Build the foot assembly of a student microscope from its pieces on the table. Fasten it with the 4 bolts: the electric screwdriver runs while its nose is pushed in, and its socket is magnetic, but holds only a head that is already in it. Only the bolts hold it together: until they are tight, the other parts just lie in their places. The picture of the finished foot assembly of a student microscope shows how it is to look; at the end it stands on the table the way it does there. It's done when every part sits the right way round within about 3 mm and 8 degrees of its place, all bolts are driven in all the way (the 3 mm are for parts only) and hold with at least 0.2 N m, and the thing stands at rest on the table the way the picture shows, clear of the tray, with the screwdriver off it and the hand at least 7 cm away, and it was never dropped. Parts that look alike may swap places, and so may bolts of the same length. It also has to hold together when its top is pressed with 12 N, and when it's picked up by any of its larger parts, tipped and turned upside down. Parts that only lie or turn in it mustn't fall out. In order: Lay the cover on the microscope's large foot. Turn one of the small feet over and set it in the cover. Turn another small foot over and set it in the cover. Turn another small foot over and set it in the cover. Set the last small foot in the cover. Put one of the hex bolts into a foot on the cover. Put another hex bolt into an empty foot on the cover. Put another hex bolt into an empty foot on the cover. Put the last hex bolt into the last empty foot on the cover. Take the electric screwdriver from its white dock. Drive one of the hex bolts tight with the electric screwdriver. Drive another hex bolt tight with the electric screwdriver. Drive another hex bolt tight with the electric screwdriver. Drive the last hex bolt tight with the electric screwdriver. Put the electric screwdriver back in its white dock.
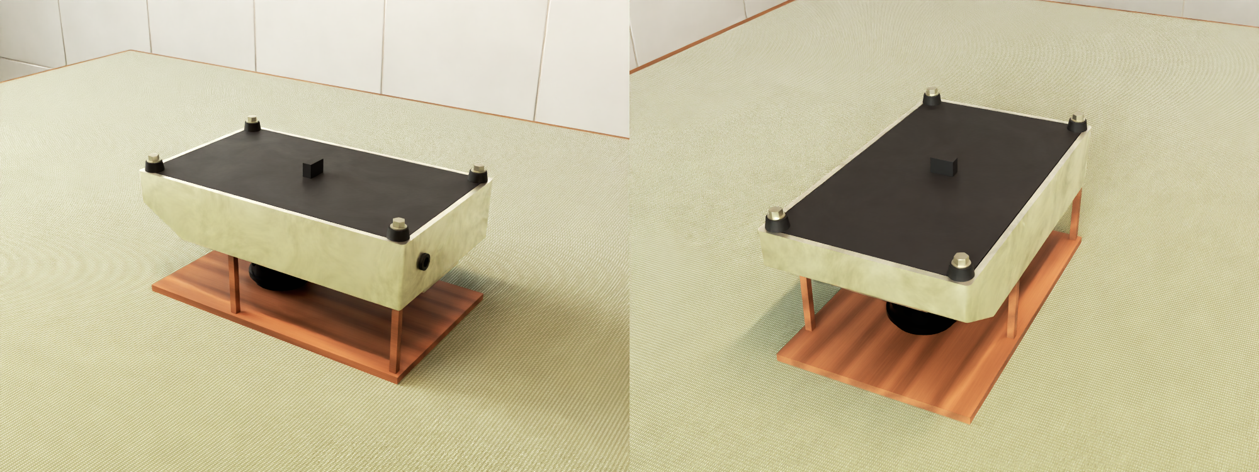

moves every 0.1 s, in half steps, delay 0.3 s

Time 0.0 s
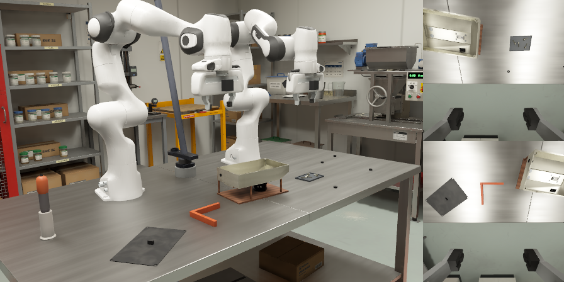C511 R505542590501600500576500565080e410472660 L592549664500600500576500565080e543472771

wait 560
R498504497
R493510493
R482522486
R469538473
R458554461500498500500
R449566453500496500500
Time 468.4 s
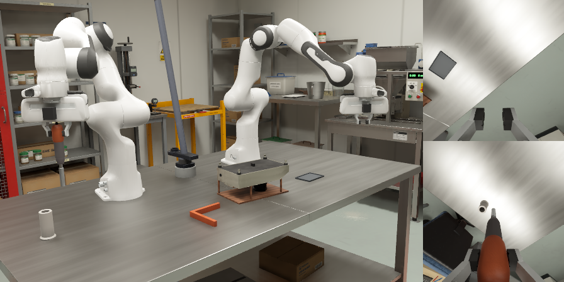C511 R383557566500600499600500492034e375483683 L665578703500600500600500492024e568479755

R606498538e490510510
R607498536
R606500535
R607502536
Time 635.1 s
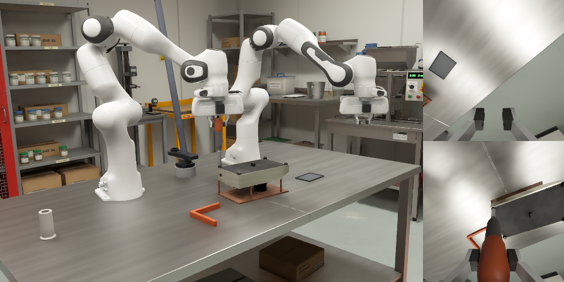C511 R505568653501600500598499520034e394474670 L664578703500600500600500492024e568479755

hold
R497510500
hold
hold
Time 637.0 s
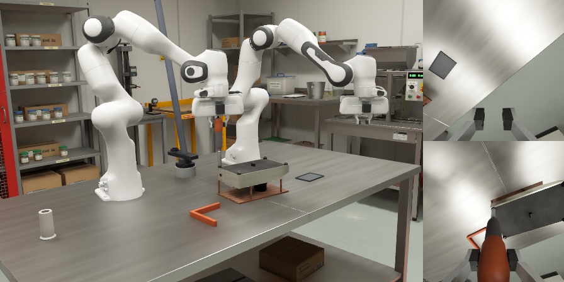C511 R505568653501600500598499519034e394474672 L664578703500600500600500492024e568479755

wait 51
R497504500
R496498498
R497488500
R497480500
R495468496
R490462490
R480468475
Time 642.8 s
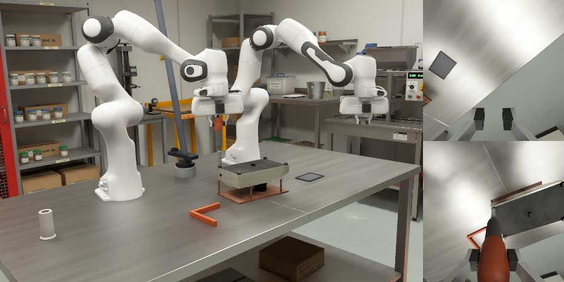C511 R505567653502600500598498519034e393474672 L665578703500600500600500492024e568479755

R465478458
R449490438
R436500428
R431502421
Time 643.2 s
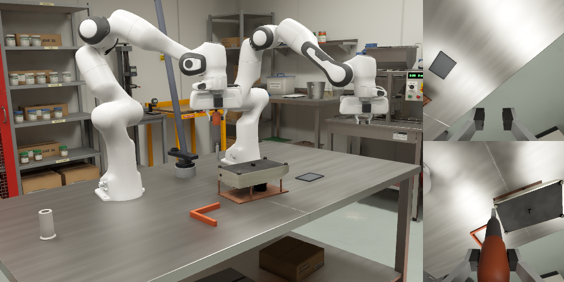C511 R502561651500600500598500520034e390475673 L664578703500600500600500492024e568479755

R432502418
R431502414
R428504414
R428504416
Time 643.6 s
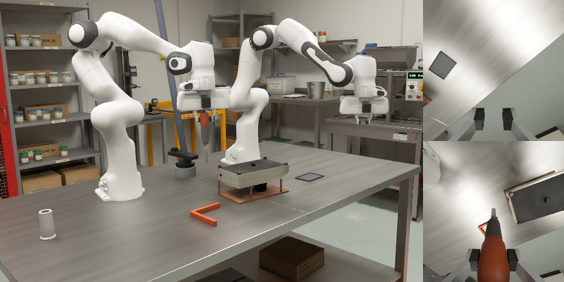C511 R490560636500600500598500520034e381479676 L665578703500600500600500492024e568479755

R426504418497502500500
R426504418e490508510
R426502418
R426502418
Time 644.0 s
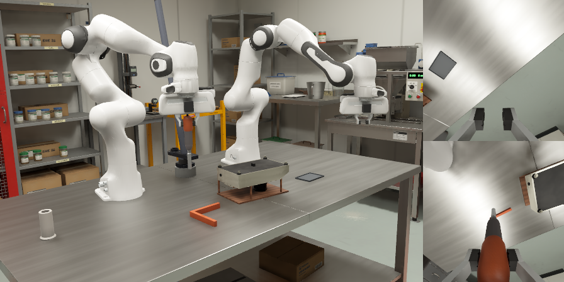C511 R475561618501600500598499520034e376481680 L664578703500600500600500492024e568479755

R425500419
R422500425
R418502433
R410504444
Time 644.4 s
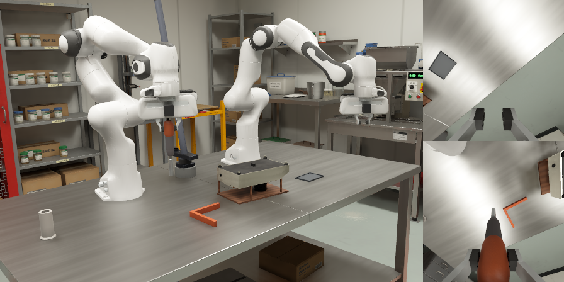C511 R460562601501600500598499519034e375482681 L665578703500600500600500492024e568479755

R401504455
R397502466
R394502472
R393502474e494512522
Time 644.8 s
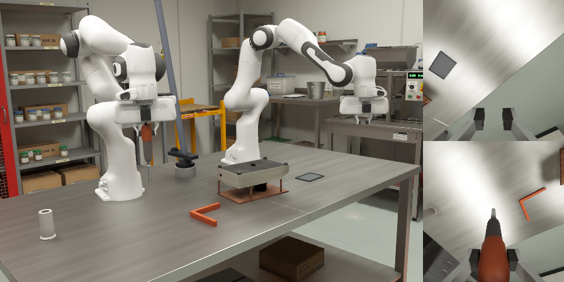C511 R442563586501600500598499519034e377482683 L664578703500600500600500492024e568479755

R391502475
R393502474
R393500468
R396500461
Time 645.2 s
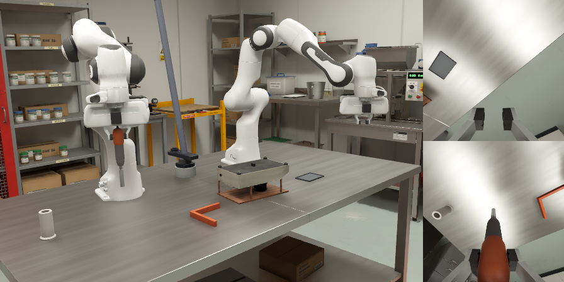C511 R420564580501600499598499519034e375484688 L665578703500600500600500492024e568479755

R400500456
R399502454e505484462
R397504453
R404508455
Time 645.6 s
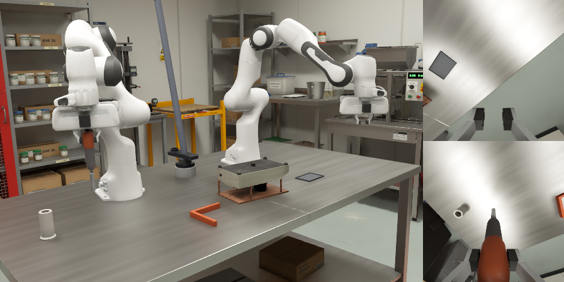C511 R398565573501600499598499519034e377484688 L664578703500600500600500492024e568479755

R415512460
R435516471
R455520478
R478518486
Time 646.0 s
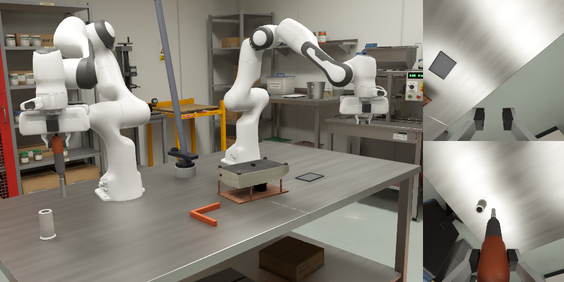C511 R379566565501600499598499519034e378480678 L665578703500600500600500492024e568479755

R491514494
hold
R502502499
R502498499
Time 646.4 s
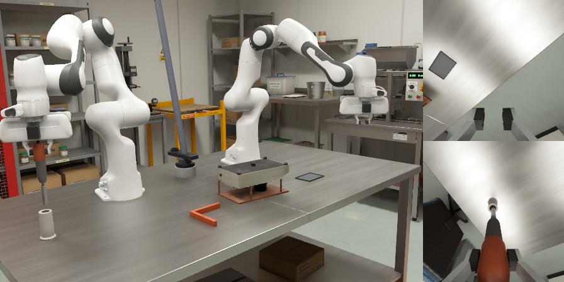C511 R367571559501600499598499519034e380478671 L664578703500600500600500492024e568479755

hold
hold
hold
hold
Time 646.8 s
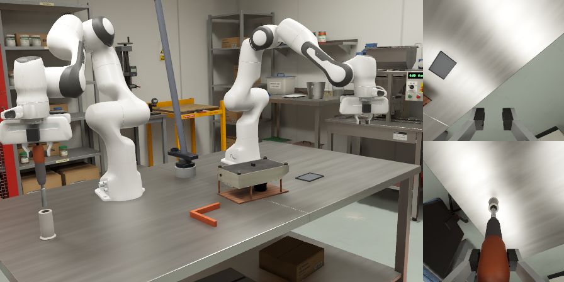C511 R367571559500600499598500519034e380478670 L665578703500600500600500492024e568479755

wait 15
R500502500
R499506498
R500514500
R502522499
R502532499
R502538499
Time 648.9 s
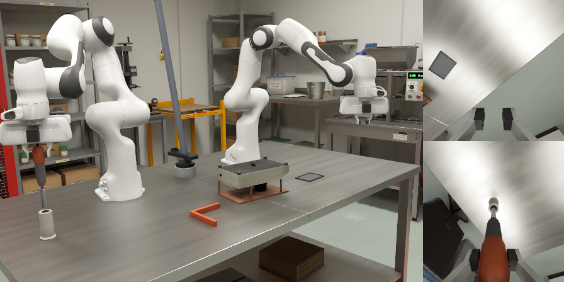C511 R367573559500600499598500519034e380478670 L664578703500600500600500492024e568479755

R500544500
R500550503
R498552501e508496463
R498550501
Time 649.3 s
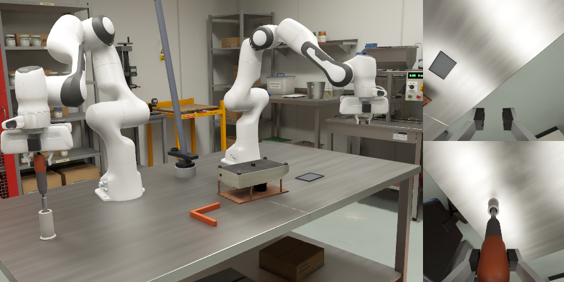C511 R367580559501600499598500519034e382477665 L664578703500600500600500492024e568479755

R498542501
R497532500
R499522498
R500514500
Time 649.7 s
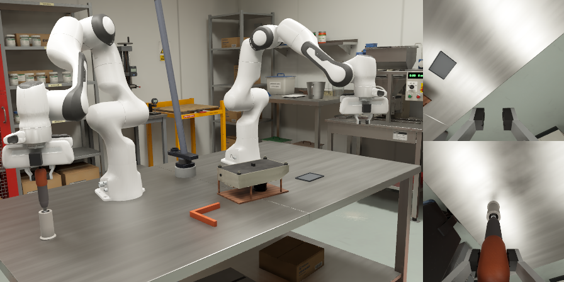C511 R367591559501600499598500519034e384476657 L665578703500600500600500492024e568479755

R500508500
R498504501
R500504500
hold
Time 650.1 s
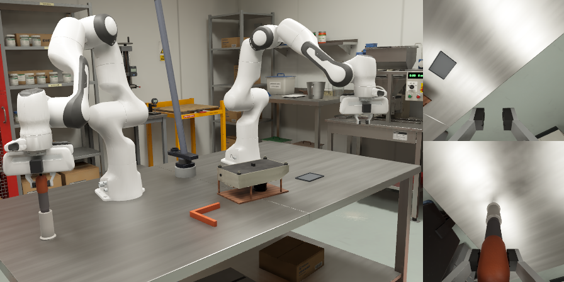C511 R367595559501600499598499519034e387475651 L664578703500600500600500492024e568479755

hold
hold
hold
hold
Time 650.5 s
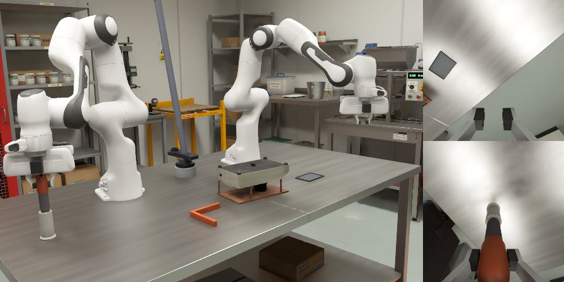C511 R367596559501600499598499519034e388475651 L665578703500600500600500492024e568479755

R498502501498500501522
hold
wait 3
R500496500
R500488500
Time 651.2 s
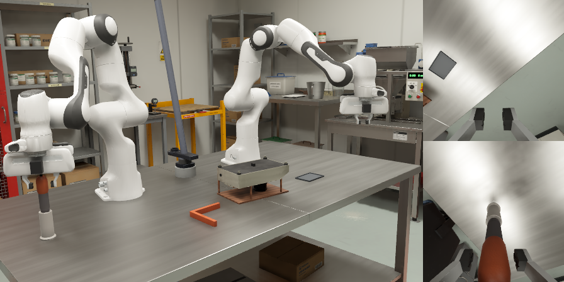C511 R367596559501600498598500519056e388475651 L665578703500600500600500492024e568479755

R500474497
R502460499
R500446500
R500438503
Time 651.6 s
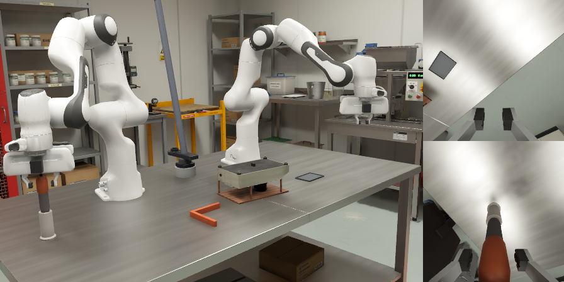C511 R366596559500600498598500519056e387475652 L664578703500600500600500492024e568479755

R500438503
R501444502
R502458499
R500472497
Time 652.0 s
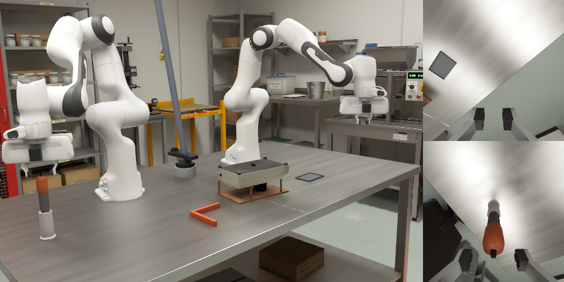C511 R367585559500600498598500519056e382476662 L665578703500600500600500492024e568479755

R500488500
hold
R500500500
hold
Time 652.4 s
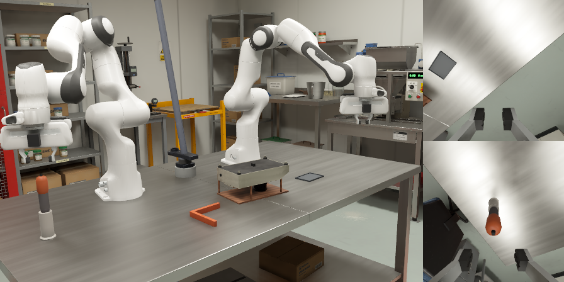C511 R367575559500600498598500519056e380477669 L664578703500600500600500492024e568479755

hold
hold
hold
hold
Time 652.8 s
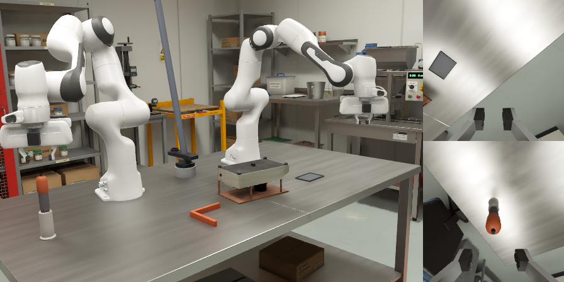C511 R367575559500600498598500519056e380477669 L664578703500600500600500492024e568479755

hold
hold
hold
hold
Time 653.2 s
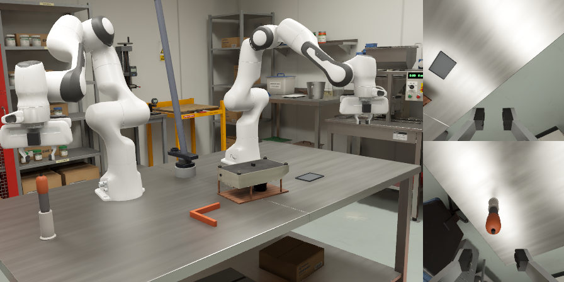C511 R367575559500600498598500519056e380477669 L665578703500600500600500492024e568479755

done
